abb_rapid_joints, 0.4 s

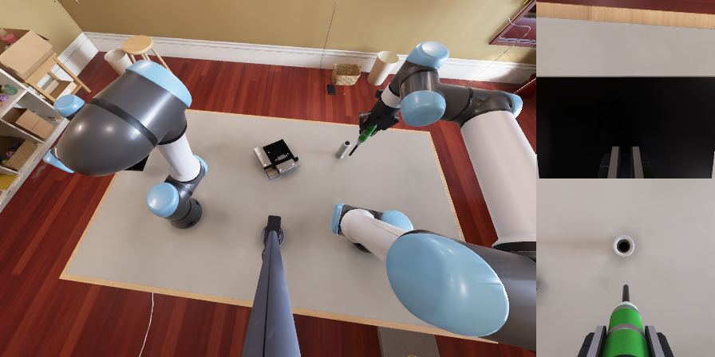R joints -6 -24 116 94 90 -6, 400 -320 297, 3 0 -100, 0 -100 0, 31. L joints -74 -14 135 121 90 20, 279 707 135, 0 1 -100, 100 7 0, 7. Camera -100 7 842, 42 5 -91, 12 -99 0
T_ROB_R: MoveAbsJ [-5.8,-23.7,116.3,94.4,90.1,-5.9], vmax, fine, tool0;
T_ROB_R: g_MoveTo 31.1;
T_ROB_L: MoveAbsJ [-74.3,-14.1,134.9,120.9,90.3,19.6], vmax, fine, tool0;
T_ROB_L: g_MoveTo 7.4;

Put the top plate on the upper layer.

T_ROB_R: MoveAbsJ [-5.9,-23.7,116.2,94.2,89.9,-6.0], vmax, fine, tool0;
T_ROB_R: g_MoveTo 0.3;
T_ROB_L: MoveAbsJ [-64.5,-24.3,139.9,115.5,90.2,21.5], vmax, fine, tool0;
T_ROB_L: g_MoveTo 0.0;
